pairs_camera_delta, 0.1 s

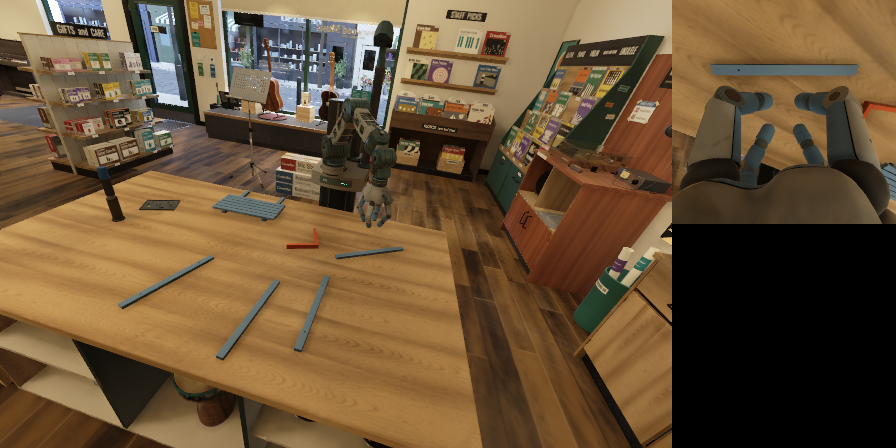R 146 -14 1140, -10 85 51, -89 -30 33, 46, tips 0 -33 157, 32 0 158, 0 32 157, -32 0 158. Base. Camera 695, 10 -85 -51

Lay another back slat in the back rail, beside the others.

position x=+1 y=+10 z=+2 grip=-1 thumb thumb_x=+0 thumb_y=+0 thumb_z=+0 index index_x=+0 index_y=+0 index_z=+0 middle middle_x=+0 middle_y=+0 middle_z=+0 ring ring_x=+0 ring_y=+0 ring_z=+0 | base forward=+0 left=+0 turn_left=+0.0
